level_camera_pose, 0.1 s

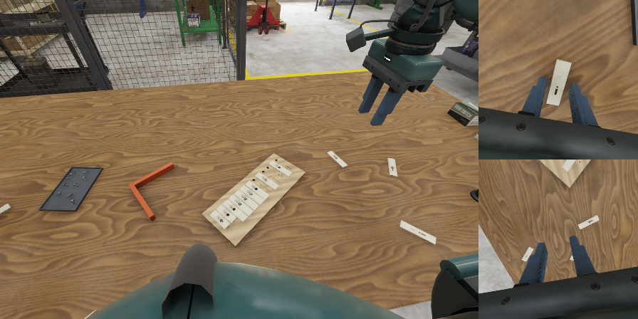R 268 241 362, 0 100 0, -14 0 99, 34. L -624 467 265, 0 100 0, 82 0 -57, 34. Base. Camera 484, 0 72 69, 100 0 0
R567560341500600500486500599034 L344617316500600500582500443034 B500500500

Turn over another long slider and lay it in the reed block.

L344618316500600500582500443034
